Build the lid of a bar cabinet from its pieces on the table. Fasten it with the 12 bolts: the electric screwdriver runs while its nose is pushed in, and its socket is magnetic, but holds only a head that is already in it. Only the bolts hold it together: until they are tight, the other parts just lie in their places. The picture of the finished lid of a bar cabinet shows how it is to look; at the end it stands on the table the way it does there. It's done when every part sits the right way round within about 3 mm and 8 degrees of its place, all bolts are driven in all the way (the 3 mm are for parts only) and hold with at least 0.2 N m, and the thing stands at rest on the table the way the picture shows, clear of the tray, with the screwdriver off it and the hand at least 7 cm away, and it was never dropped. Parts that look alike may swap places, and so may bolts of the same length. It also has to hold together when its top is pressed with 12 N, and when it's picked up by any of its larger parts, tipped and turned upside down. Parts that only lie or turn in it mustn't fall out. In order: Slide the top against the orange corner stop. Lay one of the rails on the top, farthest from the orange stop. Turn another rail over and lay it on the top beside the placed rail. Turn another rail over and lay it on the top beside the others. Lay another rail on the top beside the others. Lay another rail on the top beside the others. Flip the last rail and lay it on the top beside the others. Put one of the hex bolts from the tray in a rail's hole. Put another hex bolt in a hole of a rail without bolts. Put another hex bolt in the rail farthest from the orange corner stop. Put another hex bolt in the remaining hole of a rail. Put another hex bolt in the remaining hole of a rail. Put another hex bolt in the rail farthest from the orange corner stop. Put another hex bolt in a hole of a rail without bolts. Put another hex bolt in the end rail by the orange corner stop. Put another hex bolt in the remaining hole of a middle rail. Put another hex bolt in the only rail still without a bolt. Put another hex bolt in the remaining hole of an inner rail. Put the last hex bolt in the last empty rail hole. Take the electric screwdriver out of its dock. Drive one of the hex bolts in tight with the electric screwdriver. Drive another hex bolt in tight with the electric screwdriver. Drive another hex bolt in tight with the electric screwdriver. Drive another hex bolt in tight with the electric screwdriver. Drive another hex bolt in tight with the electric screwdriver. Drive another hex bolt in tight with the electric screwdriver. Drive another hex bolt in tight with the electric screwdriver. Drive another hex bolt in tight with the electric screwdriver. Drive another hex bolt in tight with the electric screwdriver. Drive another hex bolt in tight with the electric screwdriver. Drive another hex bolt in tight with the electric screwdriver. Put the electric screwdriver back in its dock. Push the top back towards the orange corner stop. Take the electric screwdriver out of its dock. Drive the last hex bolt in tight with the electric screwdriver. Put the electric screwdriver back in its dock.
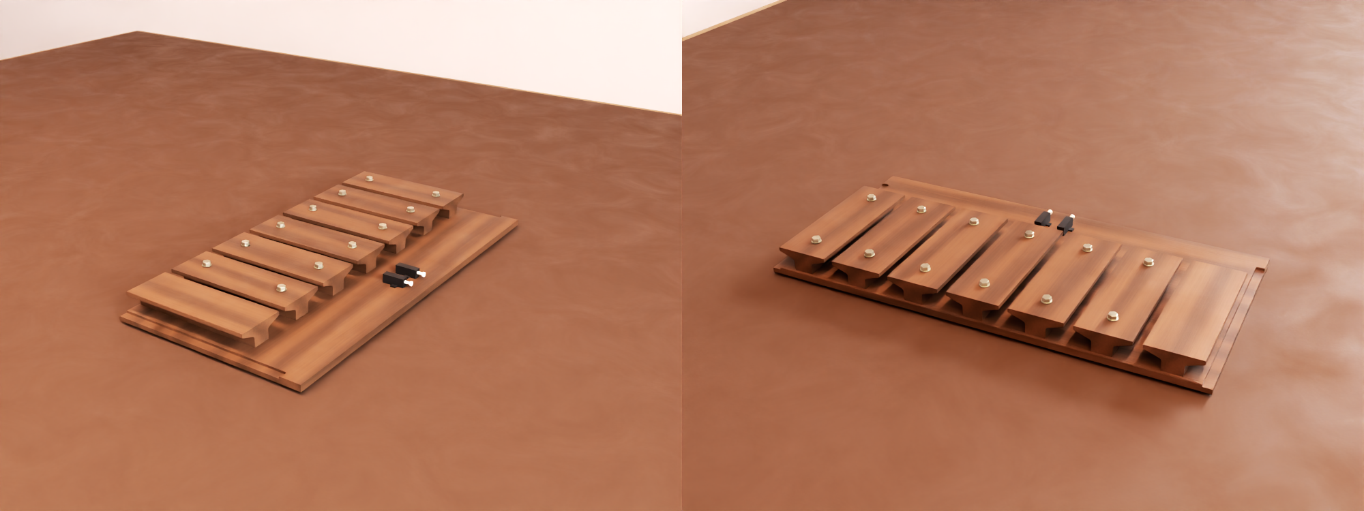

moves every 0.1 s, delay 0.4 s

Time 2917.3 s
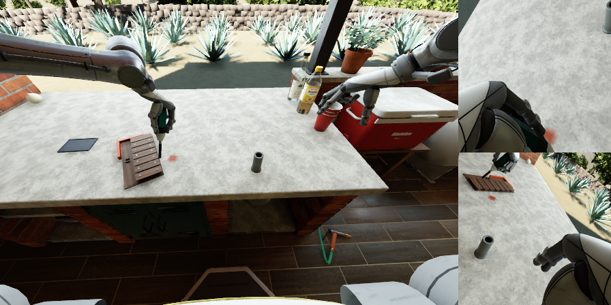C546 R587566356500600500421500561104t509490633i526612635m507612636r489543571e643510262 L438584361475591468453459422024t515470634i525433635m507427636r489437632e376507297

L547491495505505495500t495474491
L548492494505505495500t495474491
L548494494506506495500t495474491e524498516
L548494494506506495500t495474491
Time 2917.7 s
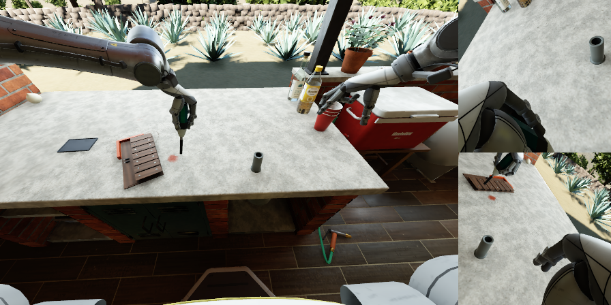C546 R587566356500600500421500562104t509490633i526612635m507612636r489543571e643509262 L459579360479595476444468423024t515470634i525433635m507427636r489437632e383504302

L548495494505506495500t495474491
L548496495505505495500t495474491e528502516
L548497496506505494500t495474491
L549497497506506494500t495474491e531505515
